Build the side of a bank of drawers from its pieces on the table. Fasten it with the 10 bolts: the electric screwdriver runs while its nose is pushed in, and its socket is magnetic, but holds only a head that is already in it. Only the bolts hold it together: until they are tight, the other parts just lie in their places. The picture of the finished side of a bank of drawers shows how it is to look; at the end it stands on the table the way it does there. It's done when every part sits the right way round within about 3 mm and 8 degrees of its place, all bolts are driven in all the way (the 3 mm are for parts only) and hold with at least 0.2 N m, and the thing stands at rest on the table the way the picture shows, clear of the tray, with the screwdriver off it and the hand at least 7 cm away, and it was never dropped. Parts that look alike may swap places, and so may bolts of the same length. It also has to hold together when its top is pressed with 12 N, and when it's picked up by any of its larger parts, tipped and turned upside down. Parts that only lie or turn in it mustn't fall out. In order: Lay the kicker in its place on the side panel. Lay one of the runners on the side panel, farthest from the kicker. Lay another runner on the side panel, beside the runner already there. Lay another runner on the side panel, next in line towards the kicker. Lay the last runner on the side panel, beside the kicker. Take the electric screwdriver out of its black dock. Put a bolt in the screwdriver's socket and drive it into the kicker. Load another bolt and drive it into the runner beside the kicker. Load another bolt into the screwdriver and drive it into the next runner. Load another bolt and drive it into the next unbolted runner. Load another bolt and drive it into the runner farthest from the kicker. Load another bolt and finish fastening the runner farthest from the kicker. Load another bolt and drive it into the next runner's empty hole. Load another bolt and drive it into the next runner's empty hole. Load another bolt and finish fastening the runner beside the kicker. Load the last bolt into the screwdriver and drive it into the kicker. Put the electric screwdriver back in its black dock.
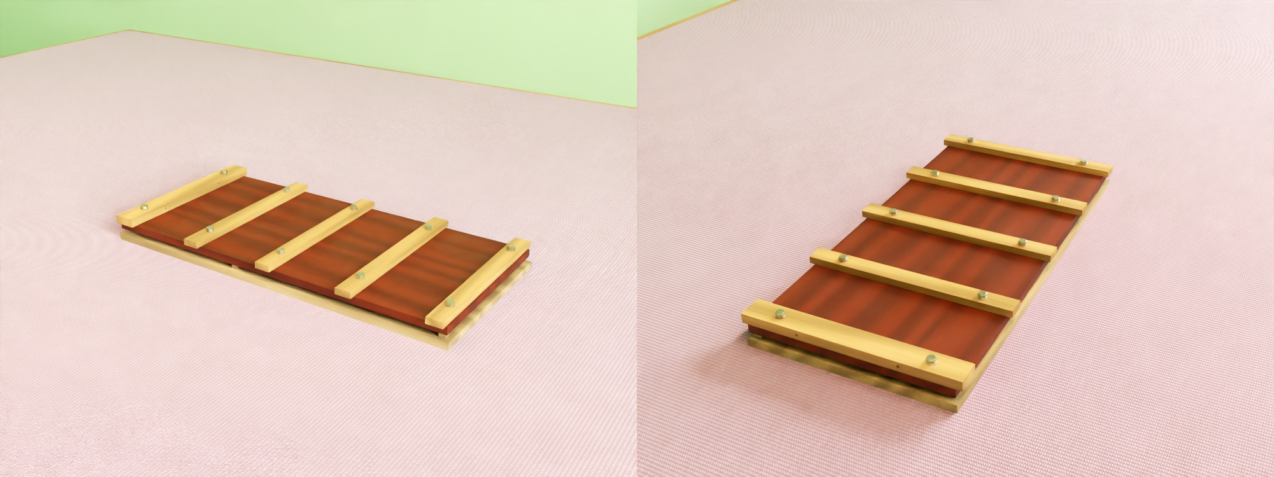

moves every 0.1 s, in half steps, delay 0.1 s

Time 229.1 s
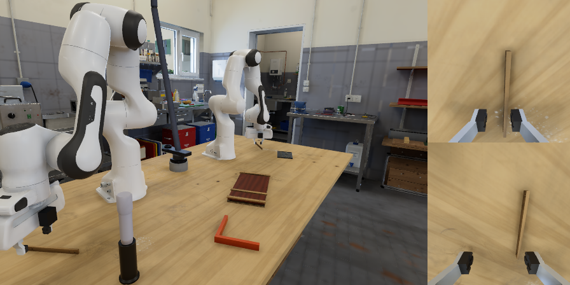C514 R387602393500600500507500600068e419462457 L585613706500600500600500508031e547464670

L500514500
L496506499
L490502498
L486502497
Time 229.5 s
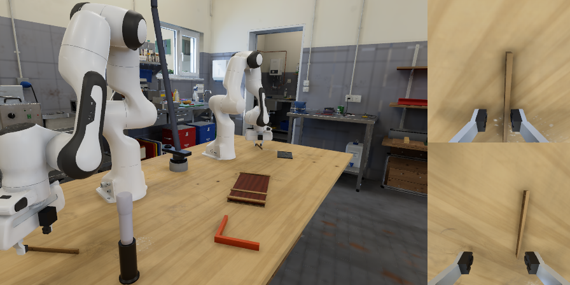C514 R387602393500600500508500600068e419462457 L585616706500600500600500508031e550466673

L487498498
L492498500
hold
hold
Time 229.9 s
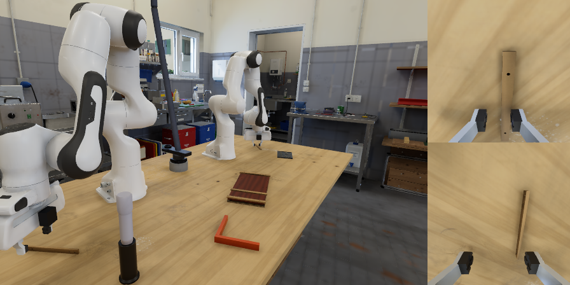C514 R387602393500600500508500600068e419462457 L583616706500600500600500508031e549466673

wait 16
L503500500
L508502500
L511504500500500500503
L511508500
L511508500500500500496
